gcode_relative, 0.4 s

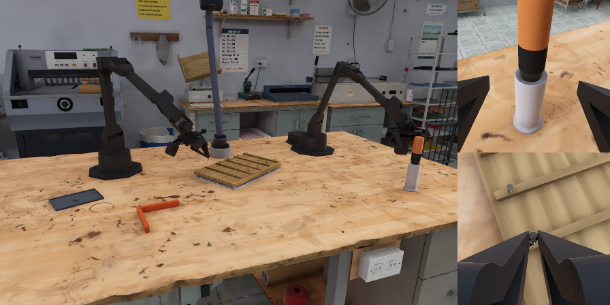R 223 -131 839, -6 57 -82, 98 19 6, 6. L 548 559 897, 77 -54 -34, -58 -82 1, 63. Camera 1417 -471 1230, -90 33 -29, 34 94 1

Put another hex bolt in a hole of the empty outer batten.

T1 G91 G1 X-2.1 Y1.8 Z-10.4 A0.3 B0.4 C-1.9 S0.0
